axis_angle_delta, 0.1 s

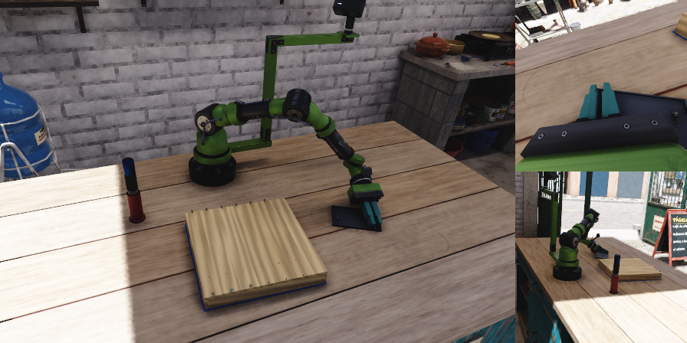R 442 378 21, 88 -17 -44, -19 -98 0, 11. Camera 1088 -319 751, -76 35 -55, 39 92 5

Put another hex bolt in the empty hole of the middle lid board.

position: -0.1 -0.1 -0.1; rotation: -0.27 0.93 -0.25 0.1; gripper: 0.0
